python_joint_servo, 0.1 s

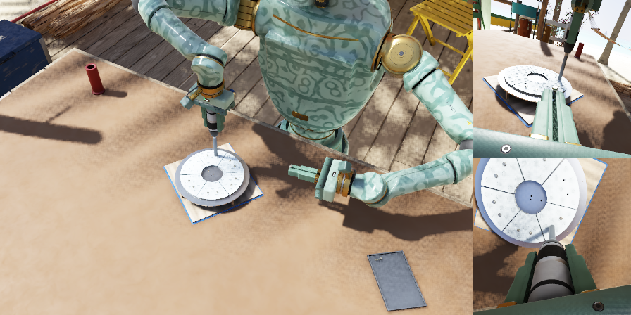R joints 129 38 -107 116 135 -96 102, 463 -144 169, 0 1 -100, 1 -100 -1, 33. L joints 56 63 -67 114 -28 38 -113, 464 109 120, 15 -99 -7, -99 -15 0, 2. Torso joints 201. Base. Camera 1157 340 976, -57 -34 -75, -51 86 0
right.servo_j([2.251, 0.665, -1.872, 2.024, 2.363, -1.672, 1.775])
right.gripper.move(0.033)
left.servo_j([0.984, 1.103, -1.165, 1.992, -0.493, 0.658, -1.967])
left.gripper.move(0.002)
torso.move(0.201)
base.move(0.000, 0.000, 0.000)

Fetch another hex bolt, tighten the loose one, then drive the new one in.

right.servo_j([2.254, 0.661, -1.874, 2.020, 2.368, -1.675, 1.777])
right.gripper.move(0.023)
left.servo_j([0.985, 1.103, -1.165, 1.992, -0.493, 0.658, -1.965])
left.gripper.move(0.005)
